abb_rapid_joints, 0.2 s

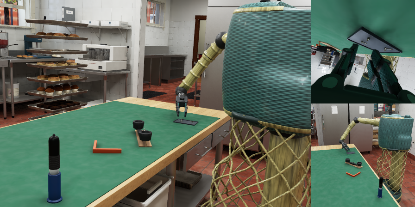R joints 98 38 22 74 0 -79 31, 659 -346 57, -52 69 -50, -80 -61 0, 35. Torso joints 744. Base. Camera -456 1397 523, 60 -78 -20, -78 -62 5
MoveAbsJ [97.8,38.4,22.1,73.9,0.1,-78.7,31.4], vmax, fine, tool0;
g_MoveTo 35.1;
Set_torso [744.2];
Set_base [0.0,0.0,0.0];

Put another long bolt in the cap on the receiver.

MoveAbsJ [97.4,38.3,22.2,73.5,0.2,-78.8,31.2], vmax, fine, tool0;
g_MoveTo 25.4;
